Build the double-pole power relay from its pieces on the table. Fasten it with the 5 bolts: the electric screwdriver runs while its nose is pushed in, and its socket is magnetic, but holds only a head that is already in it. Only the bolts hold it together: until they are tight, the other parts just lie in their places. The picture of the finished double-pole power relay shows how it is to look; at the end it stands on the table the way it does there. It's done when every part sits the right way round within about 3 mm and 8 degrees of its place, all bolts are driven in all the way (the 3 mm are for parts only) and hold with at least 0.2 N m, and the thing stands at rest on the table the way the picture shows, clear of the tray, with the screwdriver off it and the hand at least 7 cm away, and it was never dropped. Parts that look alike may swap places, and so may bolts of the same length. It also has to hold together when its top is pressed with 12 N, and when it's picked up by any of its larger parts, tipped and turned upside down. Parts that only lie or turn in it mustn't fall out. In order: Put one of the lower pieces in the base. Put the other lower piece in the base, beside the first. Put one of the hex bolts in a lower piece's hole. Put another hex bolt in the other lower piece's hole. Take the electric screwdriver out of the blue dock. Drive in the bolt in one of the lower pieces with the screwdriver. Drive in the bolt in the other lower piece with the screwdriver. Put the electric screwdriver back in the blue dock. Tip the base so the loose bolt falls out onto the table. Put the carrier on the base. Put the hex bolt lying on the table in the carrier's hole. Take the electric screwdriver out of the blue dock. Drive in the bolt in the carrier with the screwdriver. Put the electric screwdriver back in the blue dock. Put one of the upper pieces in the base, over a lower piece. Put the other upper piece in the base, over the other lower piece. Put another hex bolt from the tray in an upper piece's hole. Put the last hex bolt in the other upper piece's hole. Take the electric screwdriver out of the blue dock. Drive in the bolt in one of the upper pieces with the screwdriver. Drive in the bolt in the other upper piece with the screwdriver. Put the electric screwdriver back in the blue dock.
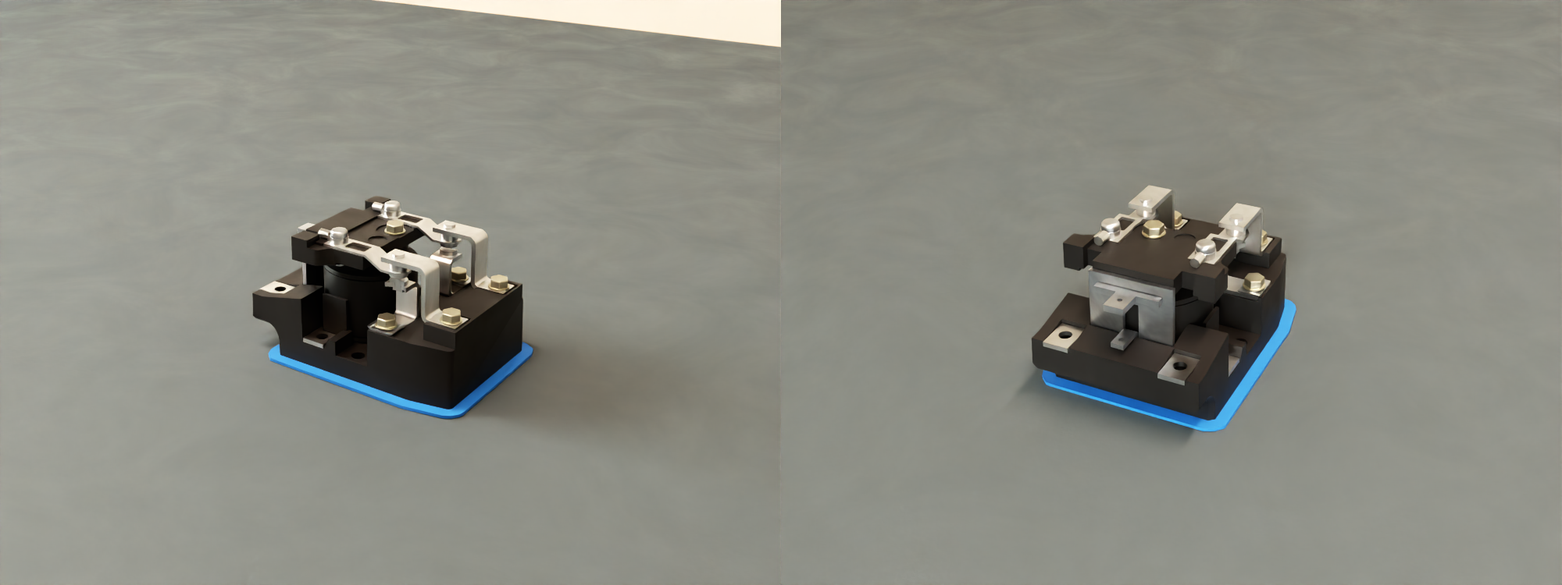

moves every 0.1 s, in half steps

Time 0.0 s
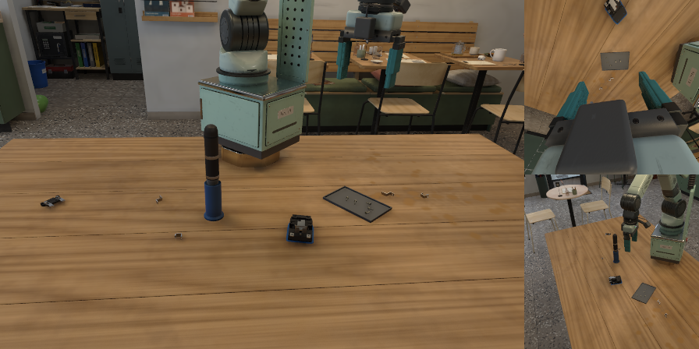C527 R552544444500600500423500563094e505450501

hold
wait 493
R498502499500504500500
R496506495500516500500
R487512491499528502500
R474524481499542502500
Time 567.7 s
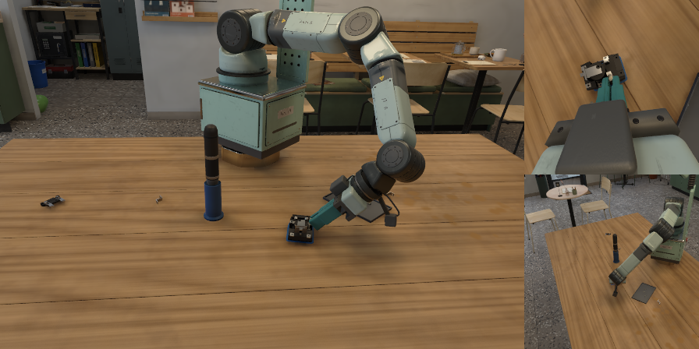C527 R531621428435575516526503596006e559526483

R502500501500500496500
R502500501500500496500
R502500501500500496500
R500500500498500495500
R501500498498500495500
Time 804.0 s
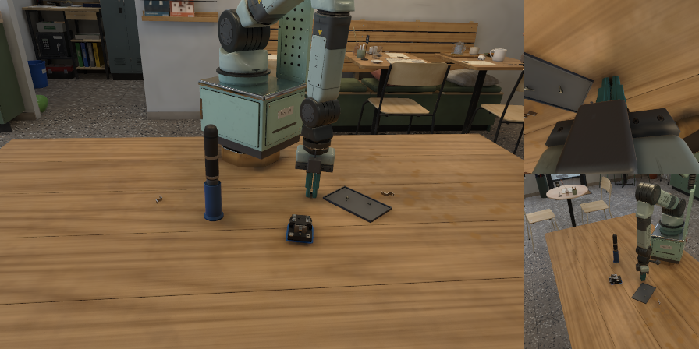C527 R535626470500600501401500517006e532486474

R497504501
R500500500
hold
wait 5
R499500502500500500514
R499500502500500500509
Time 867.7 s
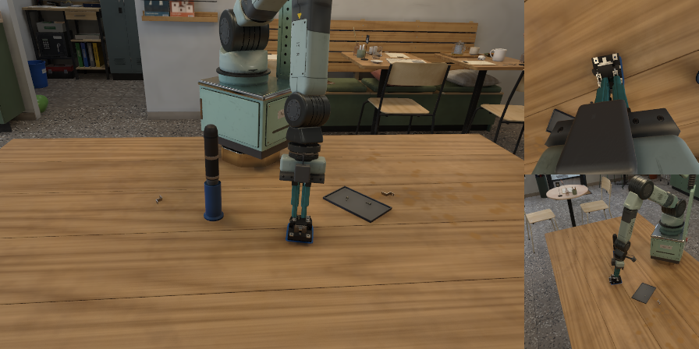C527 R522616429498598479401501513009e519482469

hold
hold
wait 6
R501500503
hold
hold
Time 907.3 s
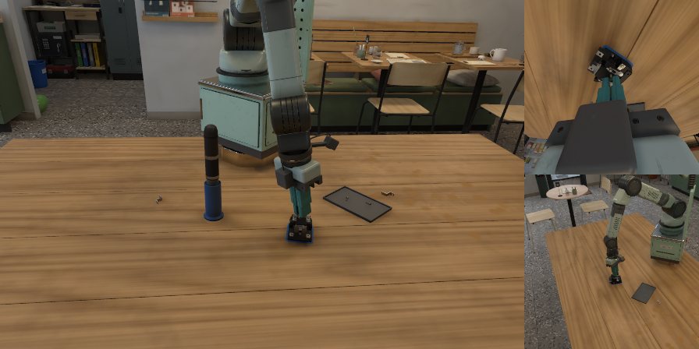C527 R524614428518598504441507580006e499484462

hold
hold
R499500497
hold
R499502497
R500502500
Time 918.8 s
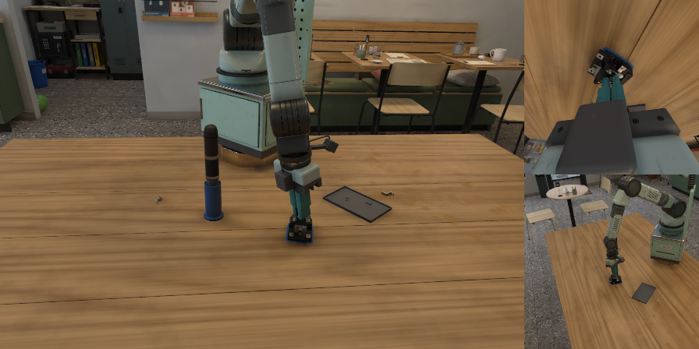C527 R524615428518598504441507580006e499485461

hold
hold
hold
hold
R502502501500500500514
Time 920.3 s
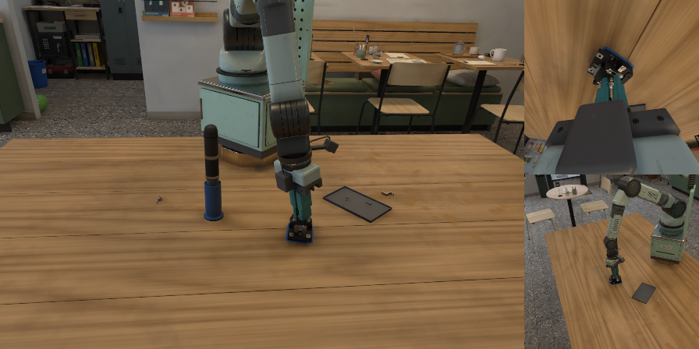C527 R524615428519598505441507580009e499486461

hold
hold
hold
hold
hold
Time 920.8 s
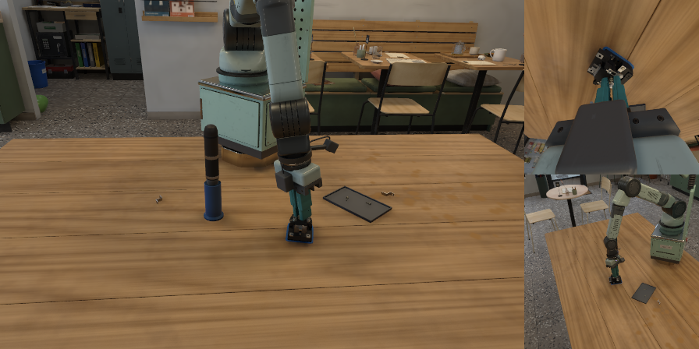C527 R524615428519598505441507580009e499486461

hold
hold
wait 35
R500498500
hold
hold
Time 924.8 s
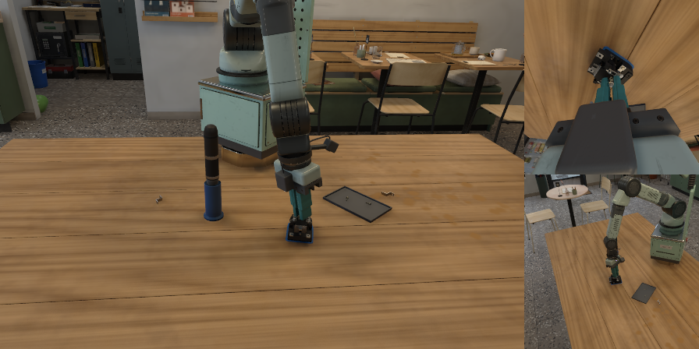C527 R524615428519598505441507580009e499485461

R499498502
hold
hold
hold
hold
R501498498
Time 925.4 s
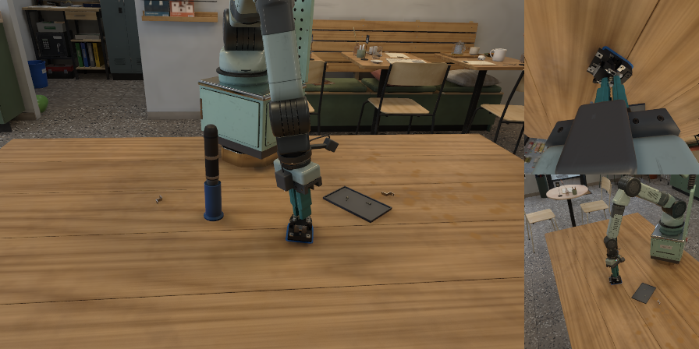C527 R524615428519598505441507580009e499485461

hold
R500500500
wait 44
R500500500500500500505
hold
hold
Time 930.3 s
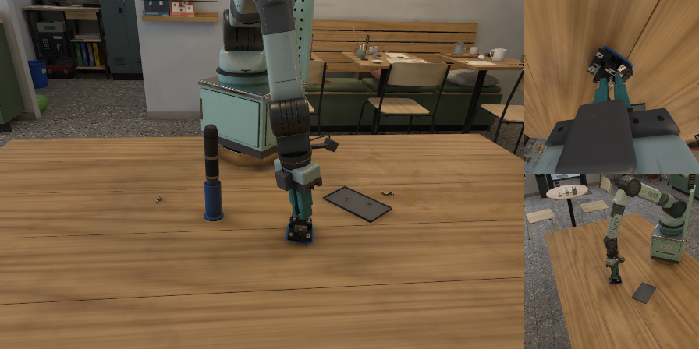C527 R524615428519598505441507580014e499485461

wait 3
R500498500
hold
R500498500
R500498500
R500496500500500500516
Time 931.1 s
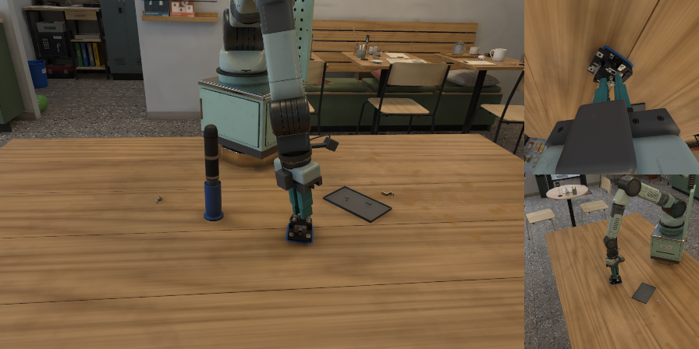C527 R524614428519598505441507580014e499485461

R500494500
R500494500
R500494500
R500494500
R500496500
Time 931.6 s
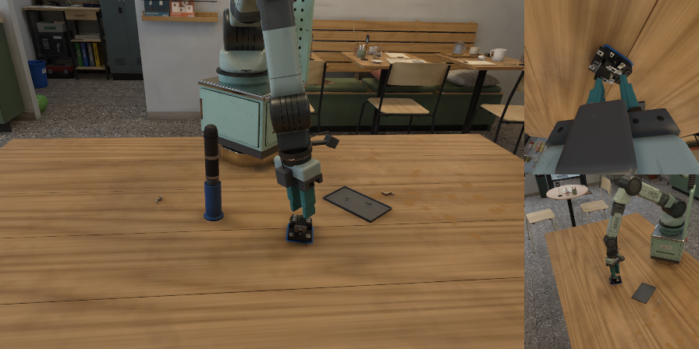C527 R524613428519598505441508580030e499484462

R500496500
hold
R500498500
hold
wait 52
R498492499
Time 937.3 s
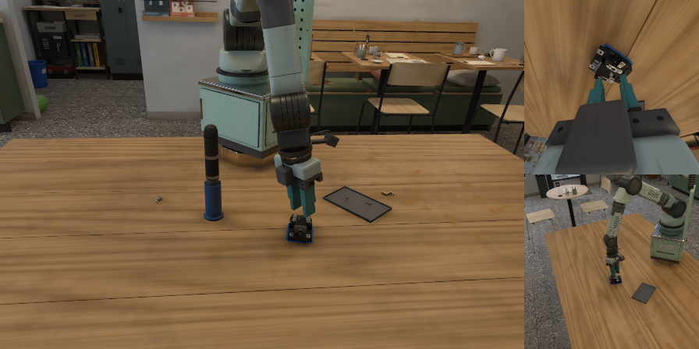C527 R524612428519598505441507580030e499483462

R496476500
R487458502500496500500
R477442505499490502500
R465432515500486504532
R454426525500482504500
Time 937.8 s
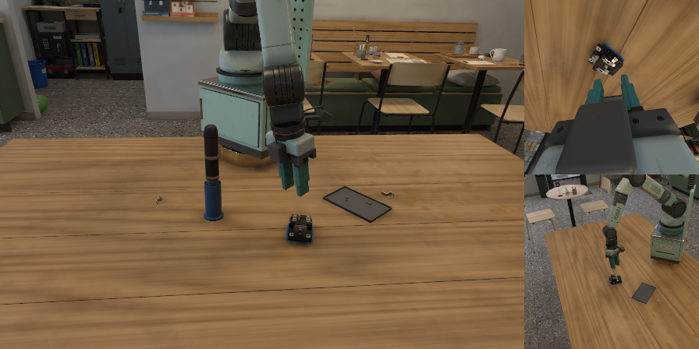C527 R518598430516599505435507575041e496474469

R445424538500480504500
R442428548500480504500
R441434557499480506500
R441436561497478505500
R439434560497478505500
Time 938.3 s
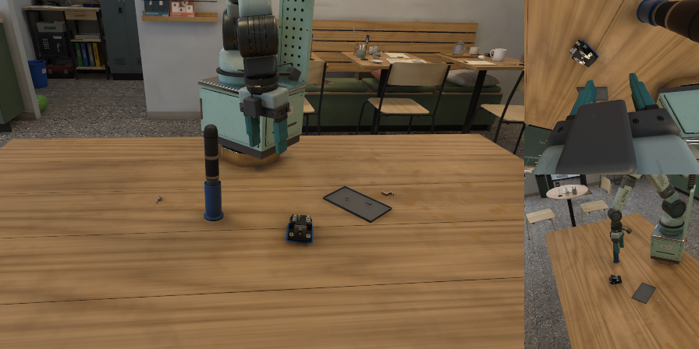C527 R504581442512599506422506563062e488457486

R439432553499476506500
R437432536499472506500
R433434506496468507500
R429440479496464507500
R426452460496462507500
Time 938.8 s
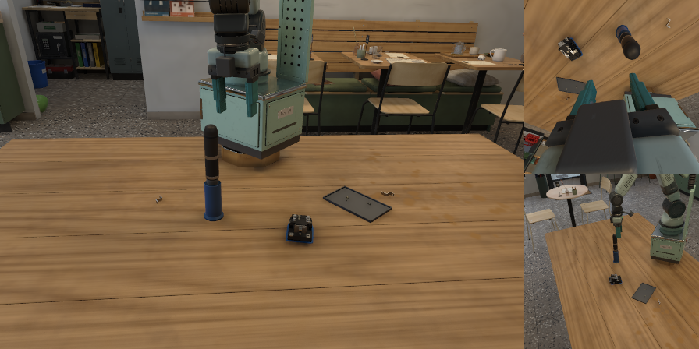C527 R484562446504600504407503536062e483447503

R426476460494464506500
R439520482494470506500
R456554501495478504500
R479572505
R494574503499498502500
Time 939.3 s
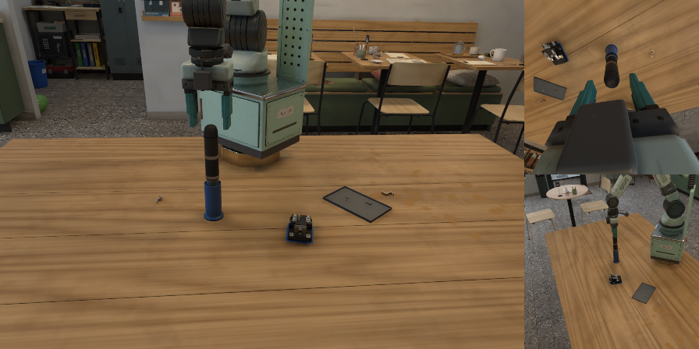C527 R473572443501600501401501516062e477451497

R499570502
R500560500
R501548498
R503534499
R503522499
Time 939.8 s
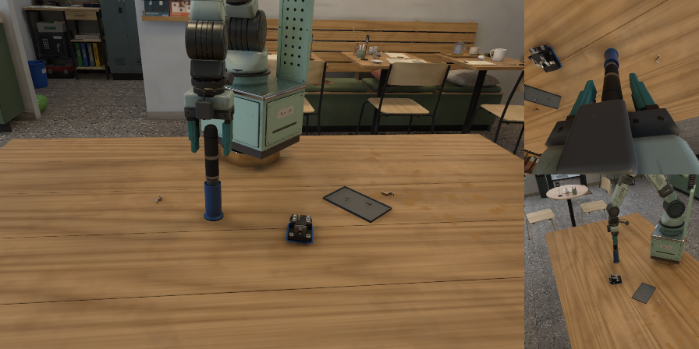C527 R473585443500600501401500517062e476457487

R500516500
R500508500
R500504500
hold
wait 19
R499500502500500500460
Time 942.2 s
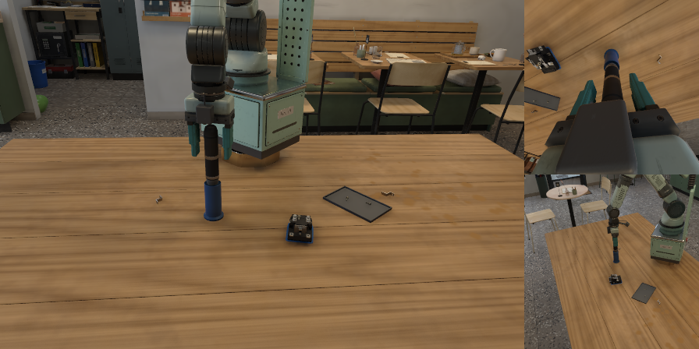C527 R473587443500600501401500517062e475458485

R499500502500500500460
R500500500500500500460
R500500500500500500460
R500500500500500500463
hold
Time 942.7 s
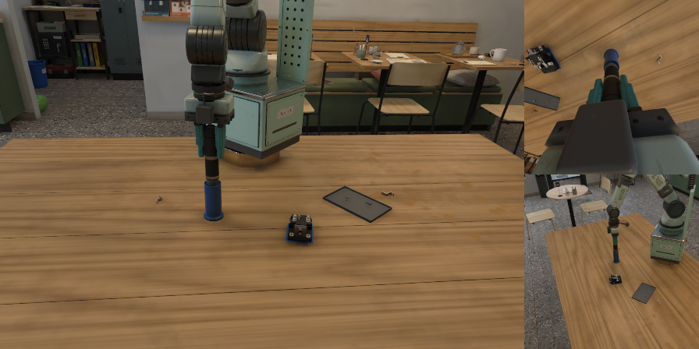C527 R473587443500600501401500517031e475458485

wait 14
R500498500
R501492498
R503480499
R501464498
R498448499
R500434500
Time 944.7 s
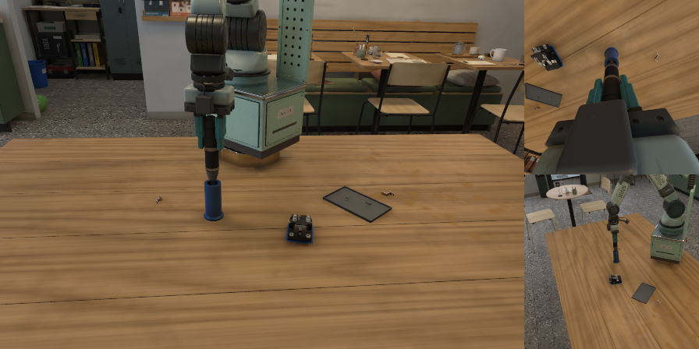C527 R473580443500600501401500516031e476455490

R503422499
R500414500
R505416498500498500500
R532432488500494500500
R564454476500490500500
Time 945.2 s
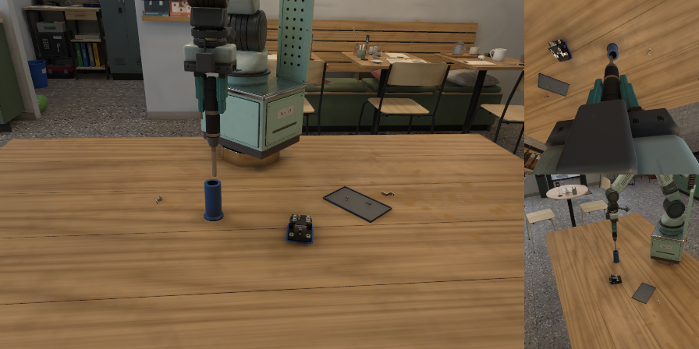C527 R476560442500600501401500515031e479447503

R587480466500486500500
R595504463500484500500
R598516463500486500500
R602520460498486499500
R600524459498486499500
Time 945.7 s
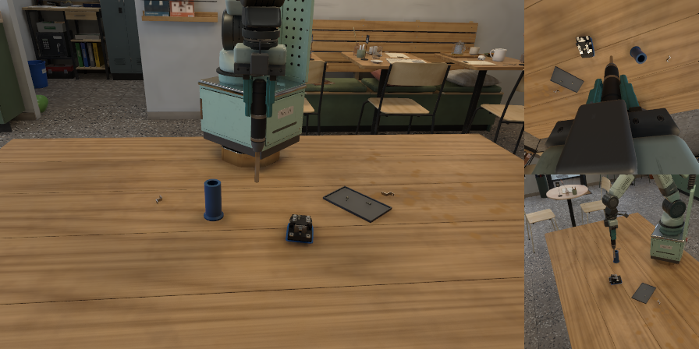C527 R501560433500600501400500501031e487451495

R599526461498486499500
R584526468500486500500
R565528477501488498500
R540530485
R520526493498498499500
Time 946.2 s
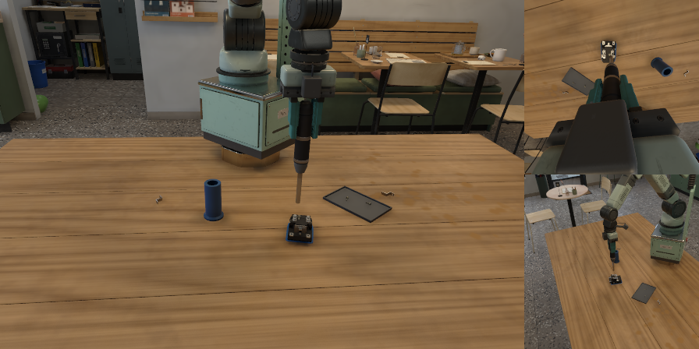C527 R521568425500600501400500491031e495459484

R506514497
R503504499
R500500500
R500500500
hold
